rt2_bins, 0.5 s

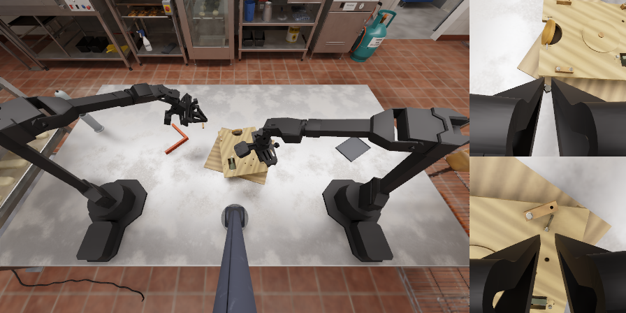R 227 -109 833, 0 0 -100, -95 -32 0, 14. L 387 132 900, 9 -64 -77, -99 -16 1, 6. Head 0 60. Camera -93 0 1412, 50 0 -87, 0 -100 0

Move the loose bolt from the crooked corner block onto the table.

0 128 128 123 128 128 127 203 128 128 128 128 128 128 255 128 128
